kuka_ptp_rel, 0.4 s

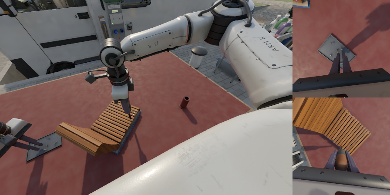R joints 105 23 -105 103 -79 78 5, 417 -63 164, 0 -1 -100, 95 -31 0, 33. L joints 69 62 -83 89 -103 78 -96, 479 396 32, 3 4 -100, -83 56 0, 10. Torso joints 347. Base. Head -25 50. Camera 140 -33 551, 58 -27 -77, -42 -91 0

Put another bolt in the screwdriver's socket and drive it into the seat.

R: PTP_REL {A1 -0.58, A2 -0.13, A3 -0.37, A4 -0.07, A5 -0.62, A6 -0.48, A7 0.10}
R: GRIP(0.0)
L: GRIP(9.8)
